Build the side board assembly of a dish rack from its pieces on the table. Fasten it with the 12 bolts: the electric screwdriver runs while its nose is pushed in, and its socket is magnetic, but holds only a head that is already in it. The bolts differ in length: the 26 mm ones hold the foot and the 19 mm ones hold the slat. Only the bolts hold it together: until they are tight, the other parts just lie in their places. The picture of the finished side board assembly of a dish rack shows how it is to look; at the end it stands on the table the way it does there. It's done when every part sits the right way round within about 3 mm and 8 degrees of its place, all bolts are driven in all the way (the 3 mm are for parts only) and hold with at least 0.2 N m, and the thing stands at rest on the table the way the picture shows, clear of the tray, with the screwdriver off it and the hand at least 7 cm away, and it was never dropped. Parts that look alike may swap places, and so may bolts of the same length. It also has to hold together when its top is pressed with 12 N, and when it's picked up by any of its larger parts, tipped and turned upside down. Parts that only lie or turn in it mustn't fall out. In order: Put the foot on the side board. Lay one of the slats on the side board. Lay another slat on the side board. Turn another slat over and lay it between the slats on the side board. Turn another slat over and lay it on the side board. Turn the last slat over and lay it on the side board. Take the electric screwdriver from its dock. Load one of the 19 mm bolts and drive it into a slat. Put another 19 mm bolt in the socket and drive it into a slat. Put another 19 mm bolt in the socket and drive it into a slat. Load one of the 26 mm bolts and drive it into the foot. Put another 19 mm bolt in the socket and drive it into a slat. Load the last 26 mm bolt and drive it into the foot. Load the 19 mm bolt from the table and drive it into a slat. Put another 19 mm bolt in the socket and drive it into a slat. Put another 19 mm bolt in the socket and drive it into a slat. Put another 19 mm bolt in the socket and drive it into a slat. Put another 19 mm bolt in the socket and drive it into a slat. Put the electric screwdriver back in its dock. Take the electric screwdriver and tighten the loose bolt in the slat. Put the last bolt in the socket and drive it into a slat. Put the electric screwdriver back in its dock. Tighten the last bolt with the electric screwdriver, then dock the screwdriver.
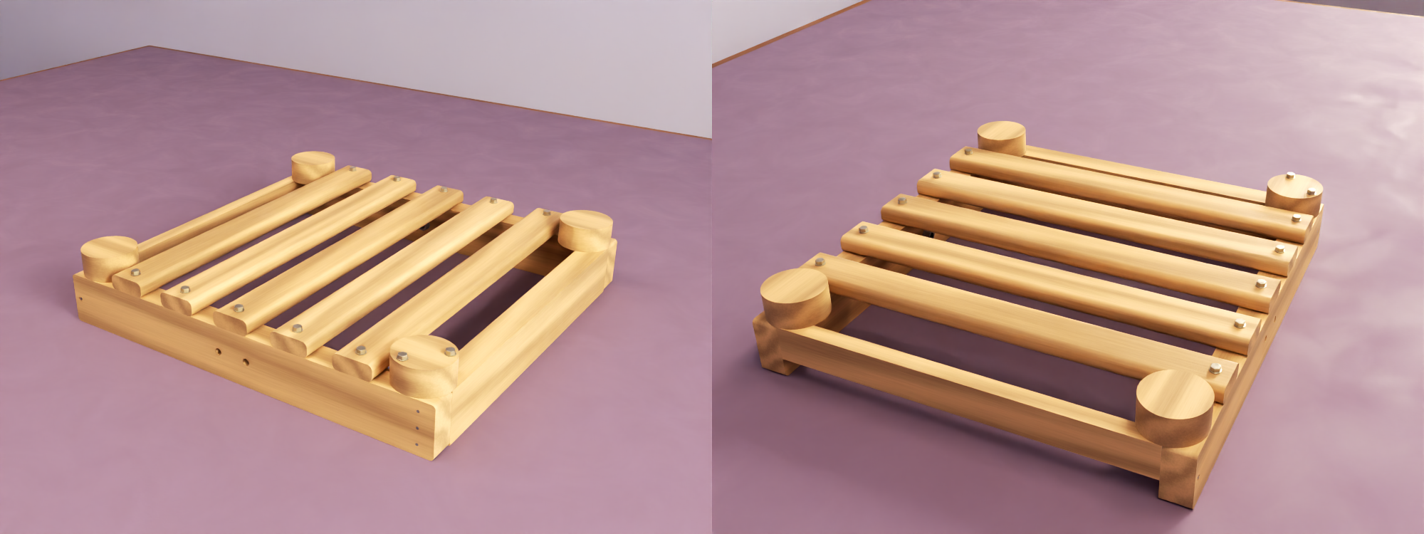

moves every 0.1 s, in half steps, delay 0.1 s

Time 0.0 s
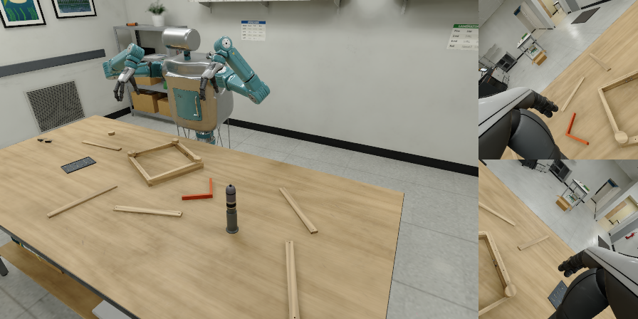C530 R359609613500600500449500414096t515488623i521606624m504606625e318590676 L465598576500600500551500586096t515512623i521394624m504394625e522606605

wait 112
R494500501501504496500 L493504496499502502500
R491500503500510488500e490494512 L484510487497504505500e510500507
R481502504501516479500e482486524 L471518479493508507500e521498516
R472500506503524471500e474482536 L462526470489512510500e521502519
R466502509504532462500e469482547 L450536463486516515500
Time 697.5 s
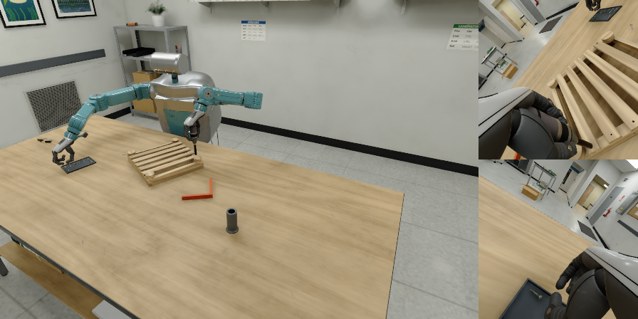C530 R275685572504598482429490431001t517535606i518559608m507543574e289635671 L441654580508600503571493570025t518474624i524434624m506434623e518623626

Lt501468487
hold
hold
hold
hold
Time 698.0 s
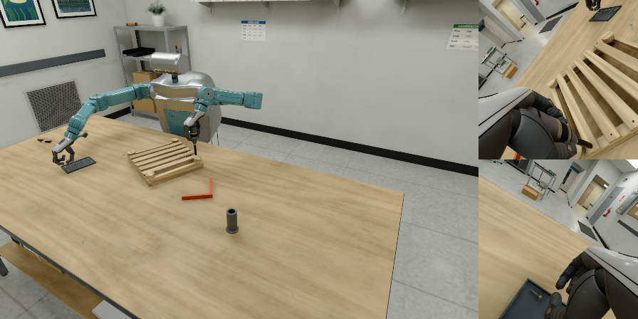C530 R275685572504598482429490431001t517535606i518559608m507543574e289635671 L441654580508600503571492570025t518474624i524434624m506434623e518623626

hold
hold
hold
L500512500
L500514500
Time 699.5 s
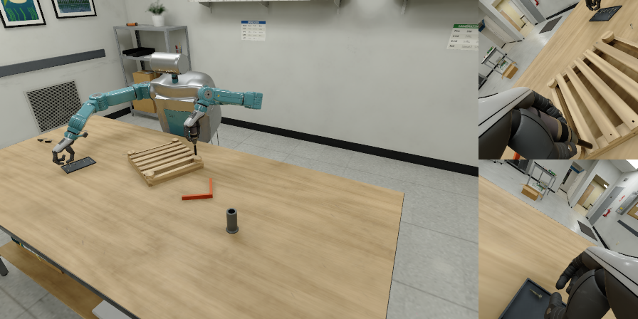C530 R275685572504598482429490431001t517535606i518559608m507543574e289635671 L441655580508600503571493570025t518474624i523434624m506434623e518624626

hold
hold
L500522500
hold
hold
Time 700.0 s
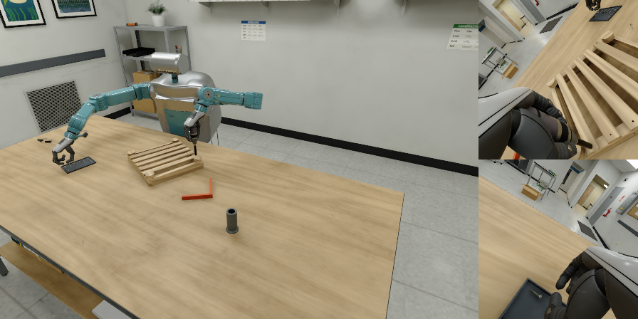C530 R275685572504598482429490431001t517535606i518559608m507543574e289635671 L441655580507600503571493570025t518474624i523434624m506434623e518624626

hold
L501522498
hold
hold
L500522500
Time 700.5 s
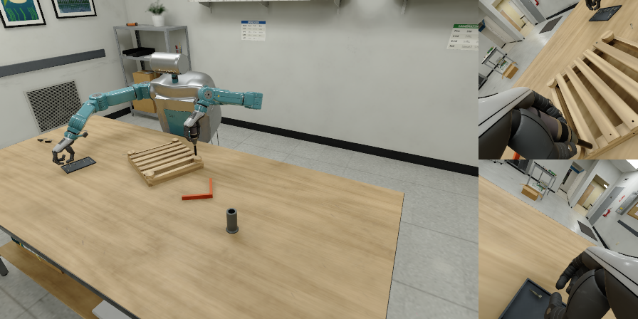C530 R275685572504598481429490431001t517535606i518559608m507543574e289635671 L441655580507600503571493570025t518474624i523434624m506434623e518624626

hold
L500522500
hold
hold
hold
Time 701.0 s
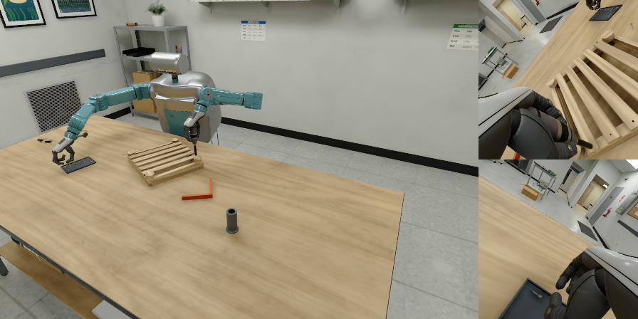C530 R275685572504598481429490431001t517535606i518559608m507543574e289635671 L441655580508600502571493570025t519474624i523434624m505434623e518624626

hold
hold
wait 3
L501520498
L501506498500492500500
L501496498500488500500
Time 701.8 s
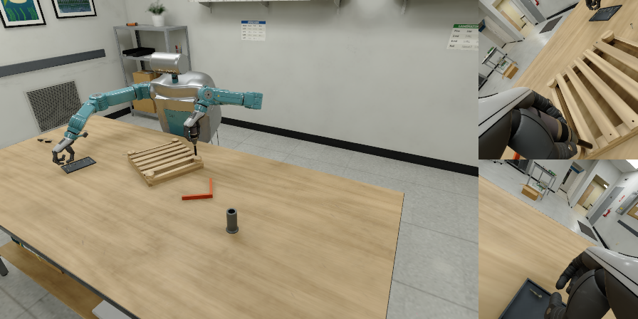C530 R275685572504598482429490431001t517535606i518559608m507543574e289635671 L441655580508600503571493570025t519474624i523433624m505434623e518624626

L498490499500496500500
L498490499500506500500
R500502500 L498490499499504502500t501467486
L497486501499498502500m500513494
hold
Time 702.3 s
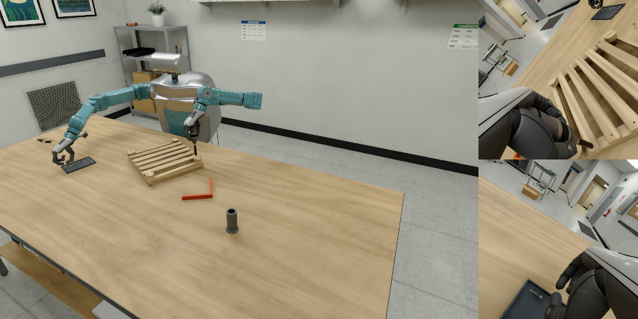C530 R275685572504598482429490431001t517535606i518559608m507543574e288635671 L441653580508600504569492572025t519473624i523433624m506434624e517623625

L500496500
hold
hold
hold
hold
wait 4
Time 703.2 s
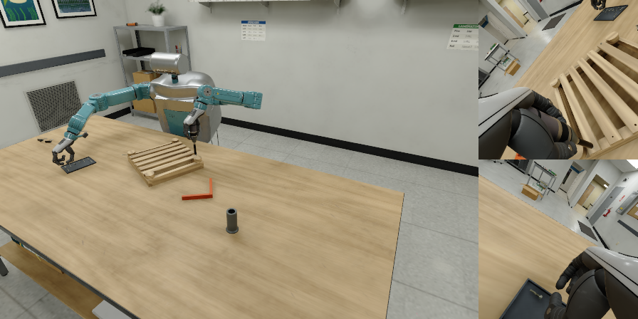C530 R275685572504598482429490431001t517535606i518559608m507543574e289635671 L441652580507600503568492573025t518473624i523433624m505433624e517623625

hold
hold
hold
hold
hold
hold
hold
hold
hold
hold
hold
hold
hold
hold
hold
hold
hold
hold
hold
hold
hold
hold
hold
hold
hold
hold
Lt502467486
hold
hold
hold
hold
hold
hold
hold
hold
hold
hold
Lm500514493
hold
hold
hold
hold
hold
hold
hold
hold
hold
hold
hold
hold
hold
hold
hold
hold
hold
hold
hold
hold
hold
hold
hold
hold
hold
hold
hold
hold
hold
hold
hold
hold
hold
hold
hold
hold
hold
hold
hold
hold
hold
hold
hold
hold
hold
hold
hold
hold
hold
hold
hold
hold
hold
hold
hold
hold
hold
hold
hold
hold
hold
hold
Lt502468487
hold
hold
hold
hold
hold
hold
hold
Lm500515493
hold
hold
hold
hold
hold
hold
hold
hold
hold
hold
hold
hold
hold
hold
hold
hold
hold
hold
hold
Lm500515492
hold
hold
hold
hold
hold
hold
hold
hold
hold
hold
hold
hold
hold
hold
hold
hold
hold
hold
hold
hold
hold
hold
hold
Lt501468487
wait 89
Lm500516491
hold
hold
hold
hold
R502502497500502500500
R508506491500506500500
R514512485500508500500
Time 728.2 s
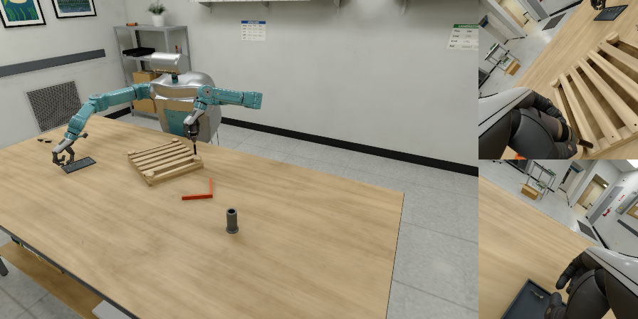C530 R275686571504598482428490431001t517535606i518559608m507543574e289636671 L441652580507600503568492573025t519473624i523433624m506434624e517623625

R518518483499508502500
R517520485499506502500
R511520490500506500500
R505518496
R503516499500502500500
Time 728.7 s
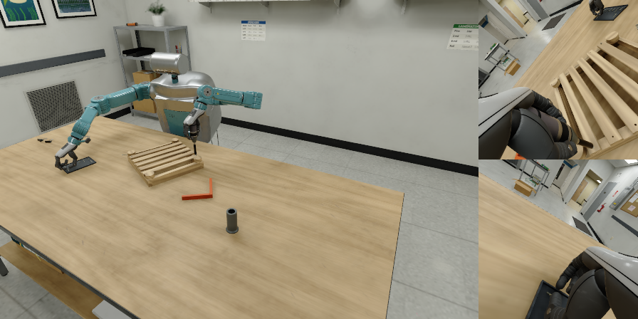C530 R279691568502598481424490436001t517535606i518559608m507543574e293638666 L441652580507600503568492573025t519473624i523433624m506434624e517623625

R500514500
R500512500
Ri500500501
hold
hold
hold
Ri499501502
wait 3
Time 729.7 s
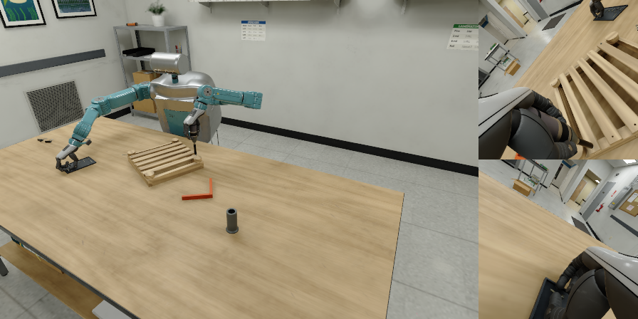C530 R279692568502598481423489437001t517535606i518558607m507543574e294639666 L441652580507600503568492573025t519473624i523433624m506434624e517623625

Ri499501502
hold
hold
Ri499502502
hold
hold
Ri499502503
R500510500
hold
hold
hold
Ri499503502
hold
Ri499504502
hold
Ri499504503
hold
hold
hold
hold
hold
Ri499504503
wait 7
Ri499505503
hold
Ri499505504
hold
hold
hold
hold
R500510500
R500508500
Rt500503500i500498501
Rt500504500i500495500
Rt500504500i501495500
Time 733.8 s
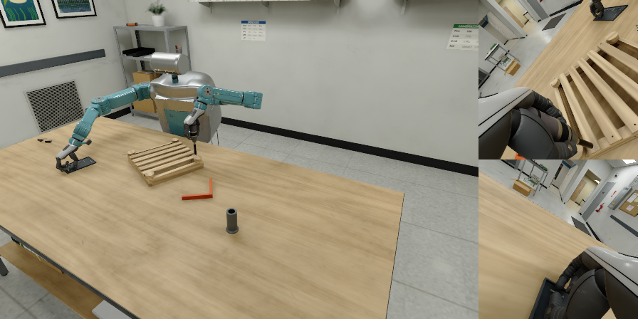C530 R279692568502598481423489437000t518536606i518558608m507543574e294639666 L441652580507600503568492573025t519473624i523433624m506434624e517623625

Ri501495500
Rt500503500i500496500
Ri500498500
Rt500500499
Rt501502498i501497498m500500498
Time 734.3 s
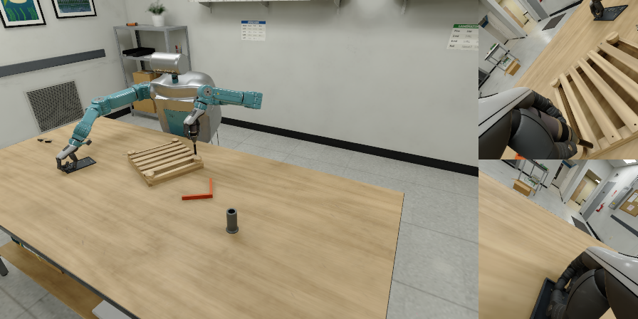C530 R279692568502598481424489437000t517539607i519553608m507543574e294639666 L441652580507600503568492573025t519473624i523433624m506434624e517623625

Rt501503497i501496497m500500497 Li498516495
Rm500500497
Rt500504498m500500497
Rm500500497
Rm500500497
Rm500500497
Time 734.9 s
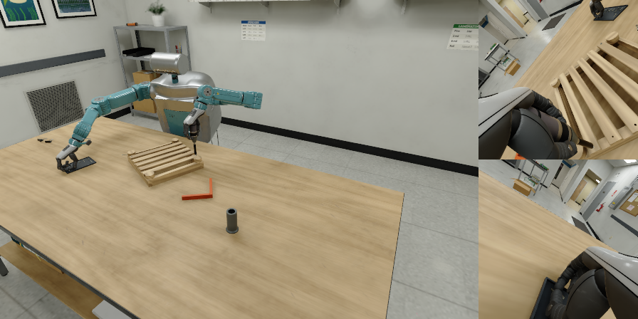C530 R279693568502598481424489437000t518539606i519552607m507543569e294639666 L441652580507600503568492573025t519473624i523433624m506434624e517623625

R499506502m500500497
Rm500500497
Rm500500497
R499500502
R500494500m500501498
R500486500
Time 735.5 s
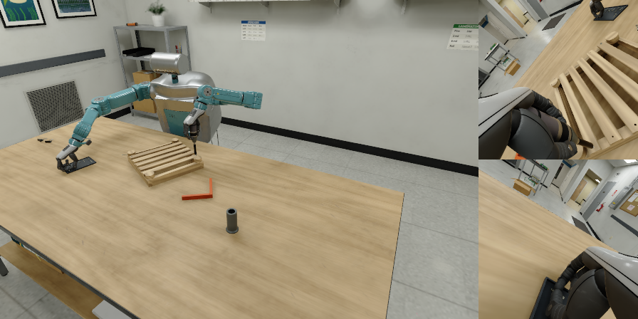C530 R279693568502598481424489436000t518539606i519552607m507544564e294639666 L441652580507600503568492573025t519473624i523433624m506434624e517623625

R500480500 Lt501469488
R499478502
R500480500
R500488500
hold
